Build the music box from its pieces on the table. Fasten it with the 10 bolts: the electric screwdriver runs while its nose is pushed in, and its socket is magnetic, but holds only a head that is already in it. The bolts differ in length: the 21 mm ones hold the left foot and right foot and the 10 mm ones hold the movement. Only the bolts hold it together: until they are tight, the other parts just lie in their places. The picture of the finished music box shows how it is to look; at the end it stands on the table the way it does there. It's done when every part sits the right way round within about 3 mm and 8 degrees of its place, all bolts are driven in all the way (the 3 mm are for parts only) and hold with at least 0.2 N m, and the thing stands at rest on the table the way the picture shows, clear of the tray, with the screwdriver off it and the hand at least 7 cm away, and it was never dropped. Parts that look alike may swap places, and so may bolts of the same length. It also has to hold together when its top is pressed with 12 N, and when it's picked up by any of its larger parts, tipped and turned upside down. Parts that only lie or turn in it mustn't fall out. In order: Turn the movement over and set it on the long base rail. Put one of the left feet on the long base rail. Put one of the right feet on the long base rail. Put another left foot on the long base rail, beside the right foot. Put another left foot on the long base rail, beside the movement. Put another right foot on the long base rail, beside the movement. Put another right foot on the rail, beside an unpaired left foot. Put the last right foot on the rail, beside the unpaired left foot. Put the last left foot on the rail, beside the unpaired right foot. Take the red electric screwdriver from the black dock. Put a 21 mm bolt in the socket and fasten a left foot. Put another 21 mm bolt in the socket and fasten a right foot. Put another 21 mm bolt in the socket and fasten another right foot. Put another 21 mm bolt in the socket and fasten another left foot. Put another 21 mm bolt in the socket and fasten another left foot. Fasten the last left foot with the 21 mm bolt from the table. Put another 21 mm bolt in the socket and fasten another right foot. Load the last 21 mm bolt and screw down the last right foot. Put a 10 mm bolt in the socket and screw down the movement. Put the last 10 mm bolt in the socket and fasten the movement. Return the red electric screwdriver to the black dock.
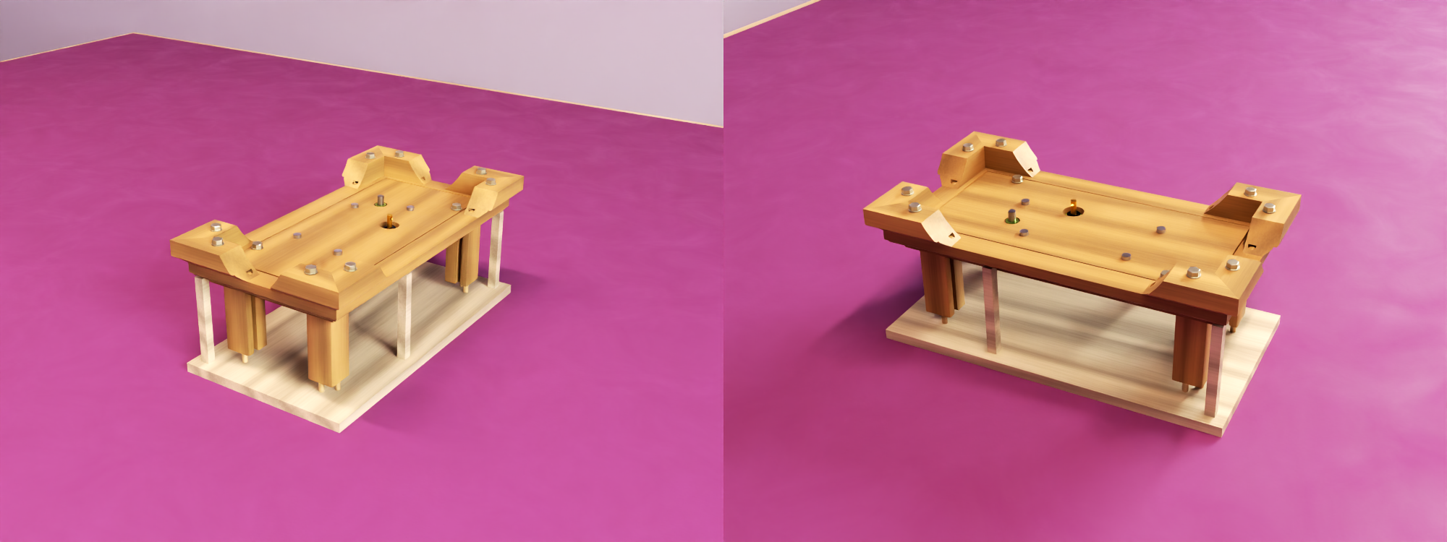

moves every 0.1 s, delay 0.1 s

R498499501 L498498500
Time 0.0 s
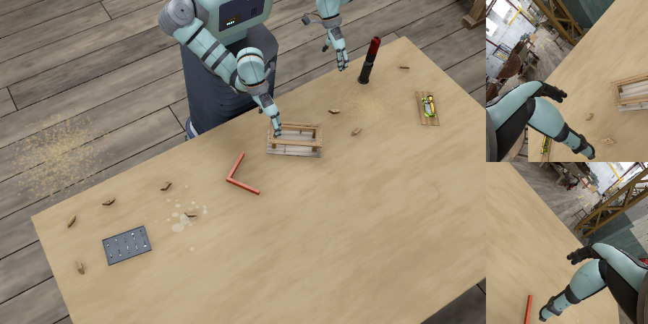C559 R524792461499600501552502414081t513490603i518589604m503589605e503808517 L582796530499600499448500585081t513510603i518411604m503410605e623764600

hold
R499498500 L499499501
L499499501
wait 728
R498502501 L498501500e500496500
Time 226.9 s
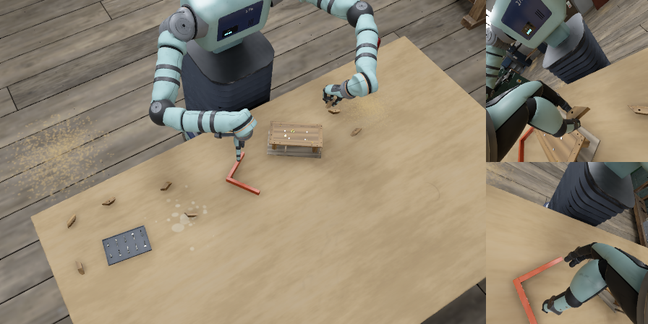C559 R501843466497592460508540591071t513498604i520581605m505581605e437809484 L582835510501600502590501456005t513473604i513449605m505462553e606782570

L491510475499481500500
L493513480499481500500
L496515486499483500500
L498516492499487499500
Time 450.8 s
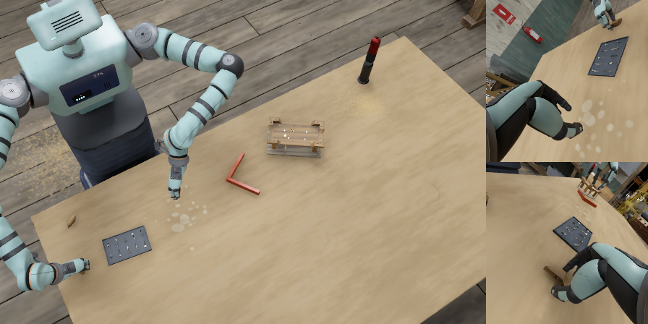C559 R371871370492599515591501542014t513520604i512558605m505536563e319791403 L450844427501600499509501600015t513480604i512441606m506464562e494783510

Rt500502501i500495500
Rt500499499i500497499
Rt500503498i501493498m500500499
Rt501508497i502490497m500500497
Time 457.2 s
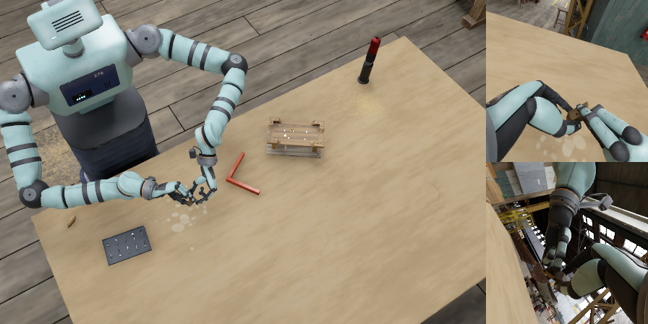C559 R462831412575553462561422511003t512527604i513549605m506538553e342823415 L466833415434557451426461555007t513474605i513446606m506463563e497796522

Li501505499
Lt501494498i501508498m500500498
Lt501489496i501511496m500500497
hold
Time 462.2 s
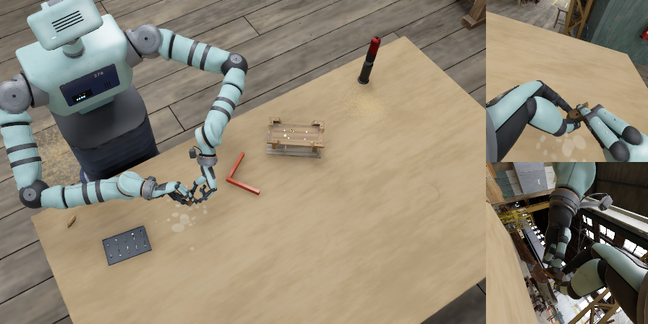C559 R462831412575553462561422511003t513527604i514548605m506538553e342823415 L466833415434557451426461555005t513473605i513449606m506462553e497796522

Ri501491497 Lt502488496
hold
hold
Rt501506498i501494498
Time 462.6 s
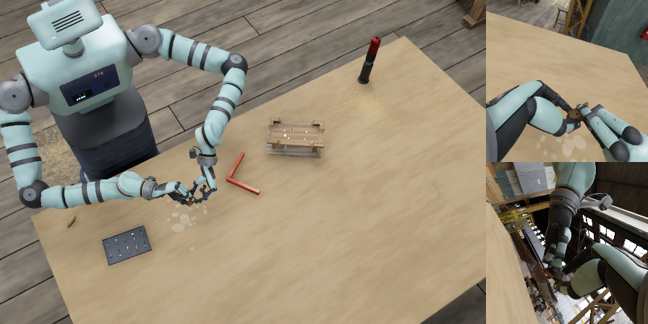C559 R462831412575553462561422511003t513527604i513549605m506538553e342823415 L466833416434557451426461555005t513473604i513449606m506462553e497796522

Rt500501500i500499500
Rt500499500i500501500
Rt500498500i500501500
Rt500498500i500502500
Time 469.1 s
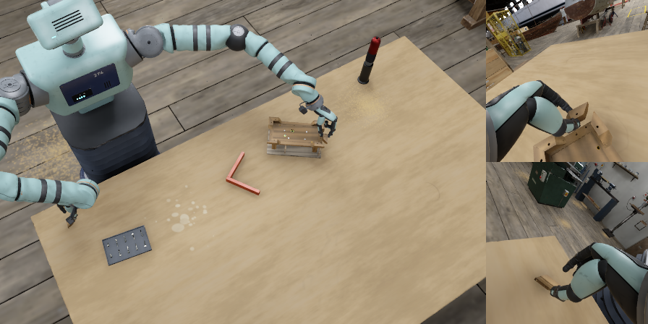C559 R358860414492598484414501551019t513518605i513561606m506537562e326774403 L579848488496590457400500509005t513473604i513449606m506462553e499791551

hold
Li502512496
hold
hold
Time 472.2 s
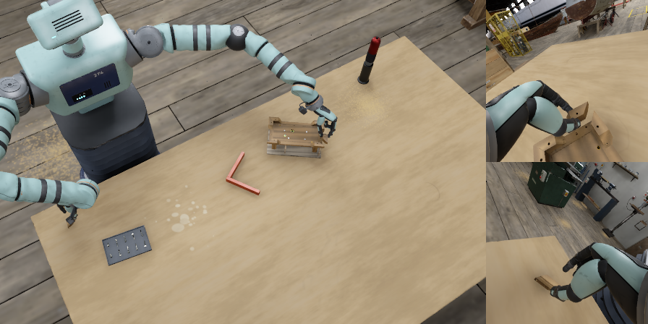C559 R358860414492598484414501551019t513518605i513561606m506537562e326774403 L579849488498590457400501507005t513473604i513449606m506462553e499790551

L493508499
L495507498
hold
L498499500
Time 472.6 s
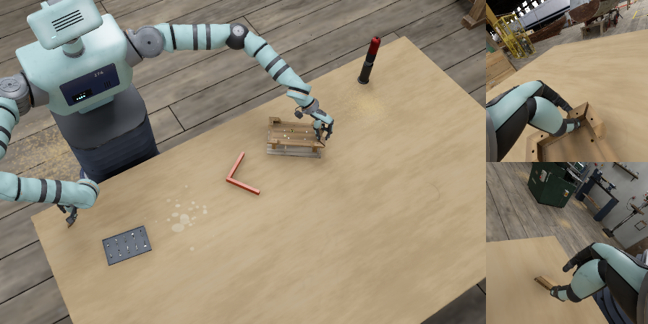C559 R358860414492598484414501551019t513518605i513561606m506537562e326774403 L577853487501590457400504506005t513473604i513449606m506462553e499791552

hold
hold
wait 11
L498497500501500501500
L497497500
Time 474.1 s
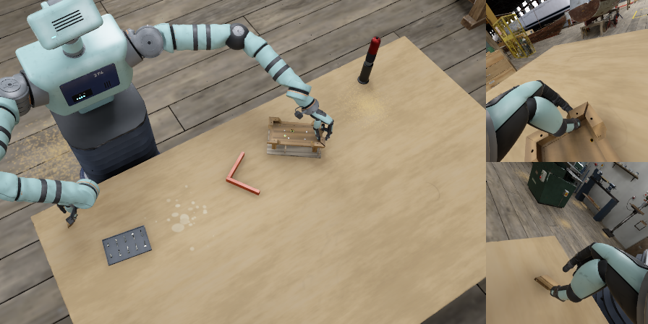C559 R358860414492598484414501551019t513518605i513561606m506537562e326774403 L577853487501591457400504506005t513473604i513449606m506462553e499791552

L497498500t500488496
L498500501
L499500500
L499499500
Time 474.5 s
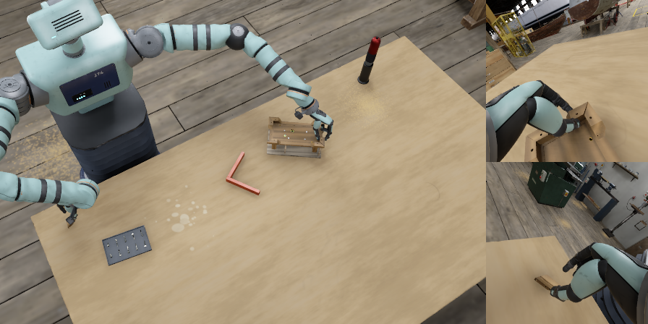C559 R358860414492598484414501551019t513518605i513561606m506537562e326774403 L577853487500591458400503506005t513473604i513449606m506462553e499791552

L499499500
hold
L498499501
L498500501
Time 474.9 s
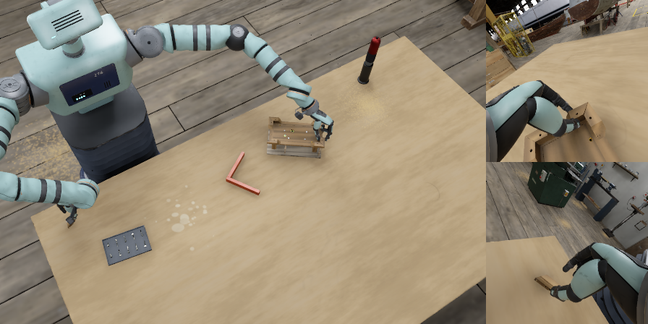C559 R358860414492598484414501551019t513518605i513561606m506537562e326774403 L577853487500591458400503506005t513473604i513449606m506462553e499791551

hold
L499500500t501490497
L498500500
hold
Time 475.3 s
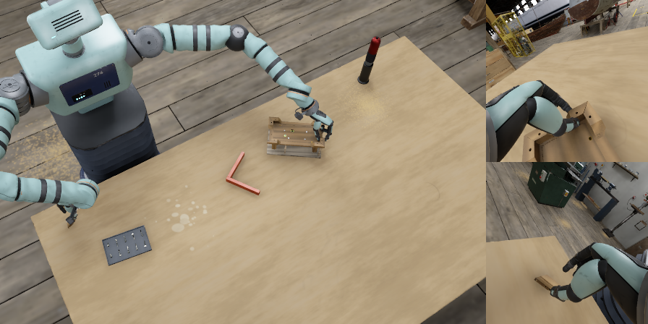C559 R358860414492598484414501551019t513518605i513561606m506537562e326774403 L577854487500591458400503506002t513471604i513450605m506462553e499792551

L498500501
L498501500
hold
L499498501
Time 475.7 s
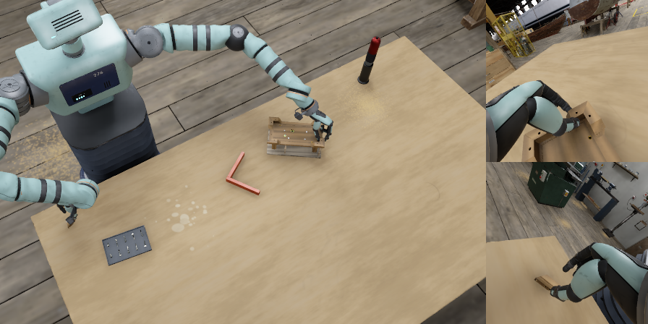C559 R358860414492598484414501551019t513518605i513561606m506537562e326774403 L577854487500591458400503506002t513471604i513450605m506462553e499792551

L499498500
hold
hold
hold
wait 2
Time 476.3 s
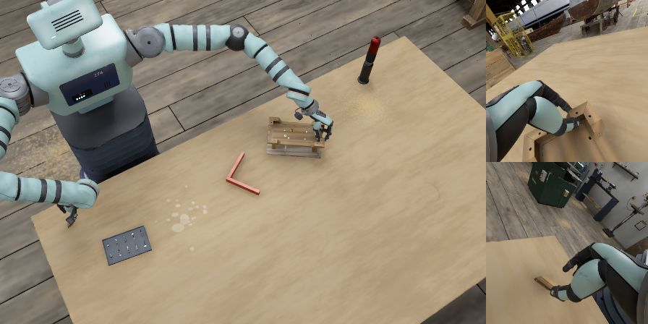C559 R358860414492598484414501551019t513518605i513561606m506537562e326774403 L577854487500591458400503506003t513471604i513450605m506462553e499791551

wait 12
Lt501491497i501509497
Lt500496499i500504499
Lt500501500i500499500
Lt500501500
Lt500502500i500499500
Lt500502500i500498500
Lt500504500i500496500
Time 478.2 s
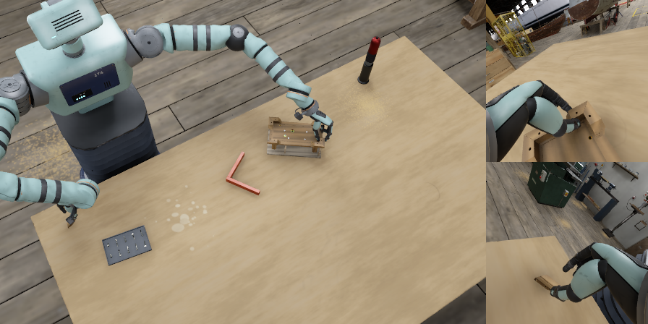C559 R358860414492598484414501551019t513518605i513561606m506537562e326774403 L577854487500591458400503506005t513473604i513449605m506462553e499792551

Lt500507500i500494500m500501504
Lt500508500i500495500m500502506
Lt499508500m500501506
Lm499500505
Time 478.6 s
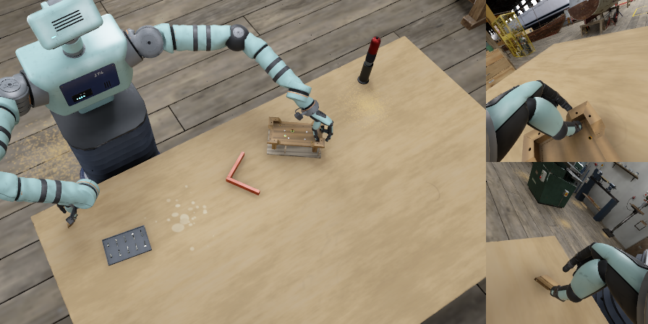C559 R358860414492598484414501551019t513518605i513561606m506537562e326774403 L577854487500591458400503506013t513479604i513443605m506463556e499792551

L498494501m499500504
L498489501t499502501m500500502
L498486500t500498501m500500502
L498485500t500496500
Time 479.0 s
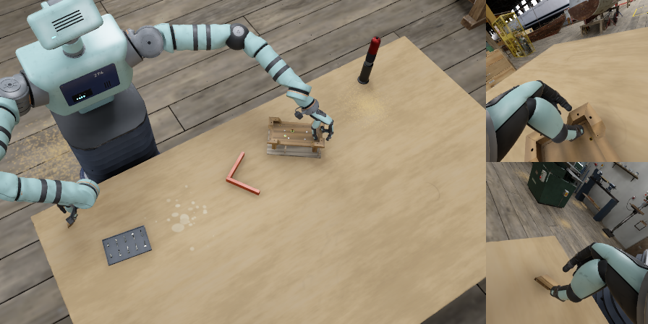C559 R358860414492598484414501551019t513518605i513561606m506537562e326774403 L577852487500591458400503506019t513484604i513442605m505464561e499790552

L499489501
hold
Lt500499500
L498498500
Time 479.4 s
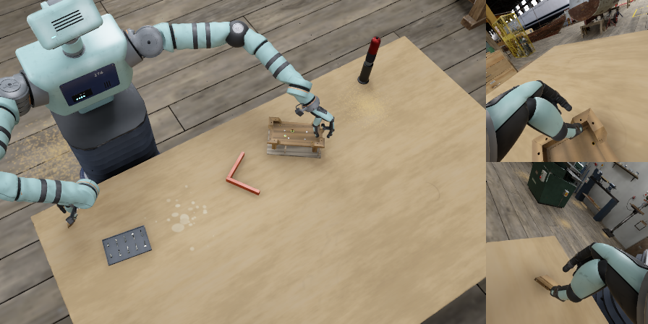C559 R358860414492598484414501551019t513518605i513561606m506537562e326774403 L577849487500591458400503506015t513480604i513442605m505464562e499788553

hold
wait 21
L498498500500499500500
L493496497501498503500
L486495494502496507500i500499500
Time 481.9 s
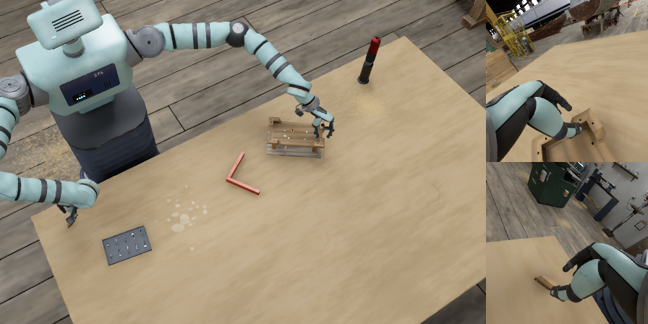C559 R358860414492598484414501551019t513518605i513561606m506537562e326774403 L576849487500591458400502505015t513480604i513442605m505464562e499788553

L479494491502494510500
L474494489503493513500
L473494489503492515500
L473493489503492516500
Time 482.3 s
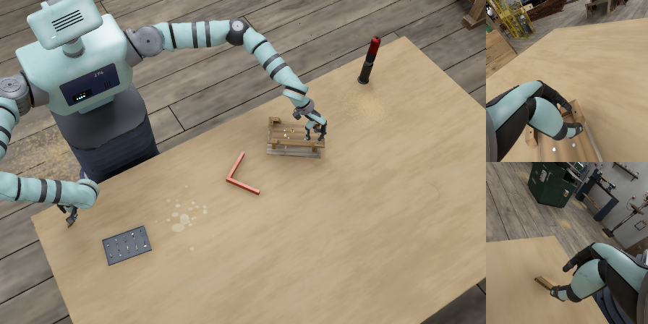C559 R358860414492598484414501551019t513518605i513561606m506537562e326774403 L567847483488591461401485495015t513480604i513441605m505464562e499785552

L475493489504492516500
L476494489504491516500
L477495489504491516500
L478495490504492516500t500501500
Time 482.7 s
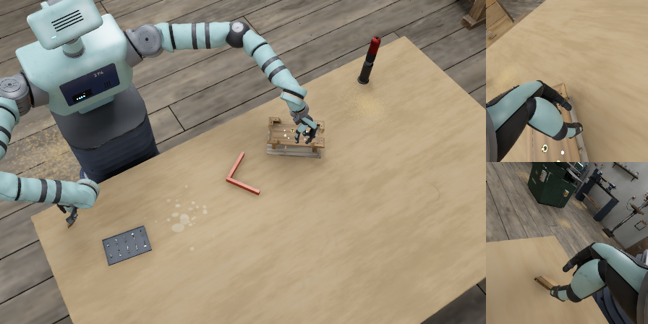C559 R358860414492598484414501551019t513518605i513561606m506537562e326774403 L556845478472589463409463480015t513480604i513441605m505464562e499783547

L479495491504492516500
L480495490504491516500
L480495490503491515500
L480495491503492515500
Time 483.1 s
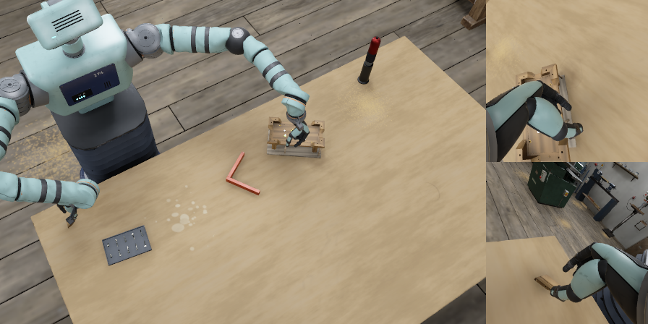C559 R358860414492598484414501551019t513518605i513561606m506537562e326774403 L546844474456582463424444466016t513481604i513441605m505464562e500783539

L481496493504492516500
L481497493504492516500
L481497492503491515500
L481497493504491515500i499499500
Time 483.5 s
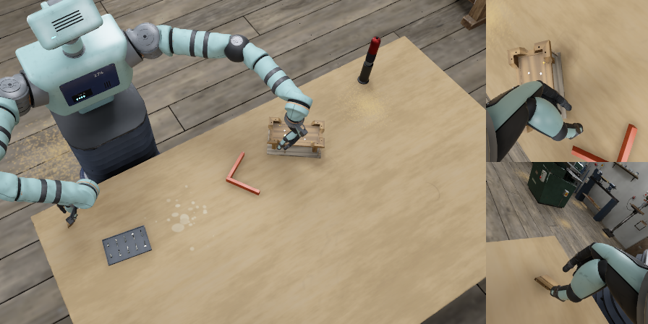C559 R358860414492598484414501551019t513518605i513561606m506537562e326774403 L538842470442572461445430454016t513481604i513441605m505464562e499784531

L481496493504492516500
L481496493503492516500
L480495492503491515500
L480496493504491515500t500501500
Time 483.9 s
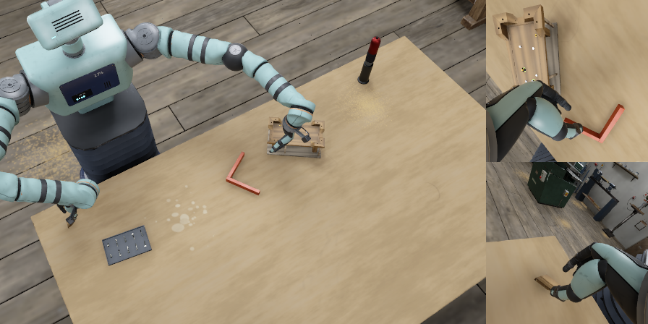C559 R358860414492598484414501551019t513518605i513561606m506537562e326774403 L530841466432559456470423444016t513481604i512440605m505464562e498785523

L480496494504492515500
L480496493503492516500
L480496493503492516500
L480495494503492515500
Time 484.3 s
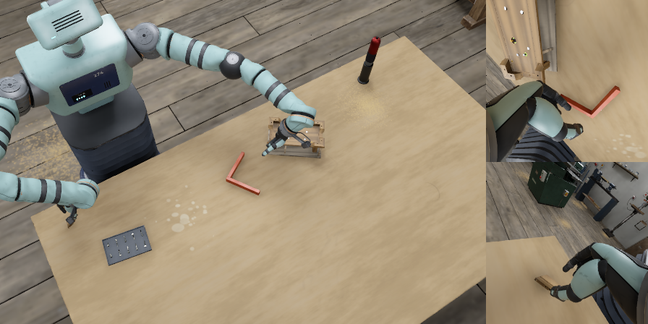C559 R358860414492598484414501551019t513518605i513561606m506537562e326774403 L522839462426544449496422437017t513482604i512440605m505464562e496788516

L479496495504491515500
L479497494504491516500
L479497494503491516500
L479497495503492515500
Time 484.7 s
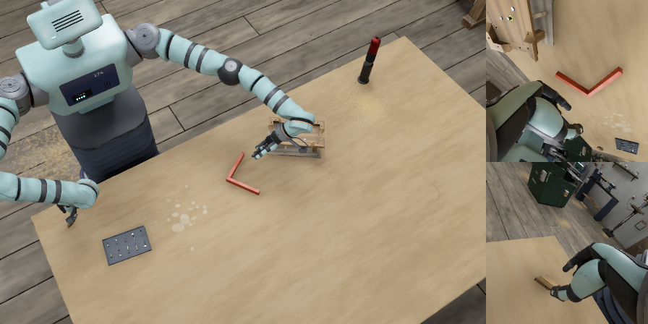C559 R358860414492598484414501551019t513518605i513561606m506537562e326774403 L514838458425530441523428434017t513482604i512440605m505464562e494792512

L479497496503492516500
L479497496503491516500
L480496495503491515500
L480496495503491516500
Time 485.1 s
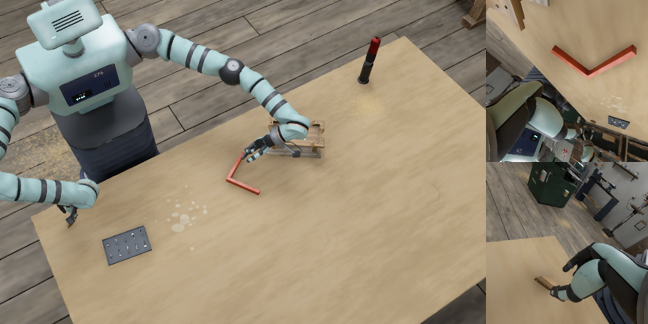C559 R358860414492598484414501551019t513518605i513561606m506537562e326774403 L506836455428516432548440436017t513482604i512440605m505464562e495796516

L479496494503491516500
L479497494504491515500i500499500
L479497495503491515500t500501500
L479496494503491516500
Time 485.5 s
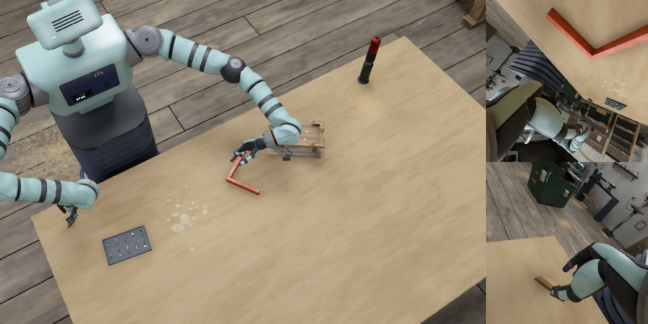C559 R358860414492598484414501551019t513518605i513561606m506537562e326774403 L498835451436504423568458441017t513482604i512439605m505464562e496801523

L479495494503491516500
L478495493503491516500
L478496493503491516500
L478496492503491515500
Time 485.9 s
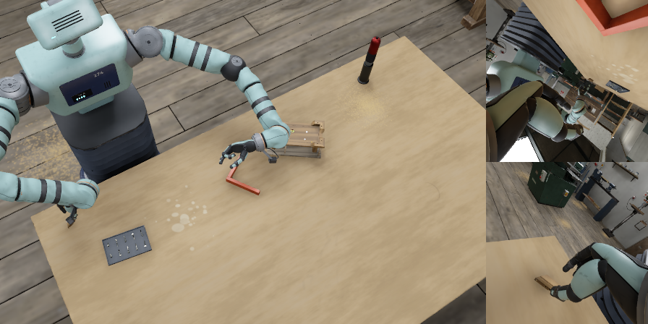C559 R358860414492598484414501551019t513518605i513561606m506537562e326774403 L489833448447494415584480449018t512482604i513439606m505464562e496808531

L478496492503491515500
L478495493503491516500
L477495493503491516500
L475495492503491515500
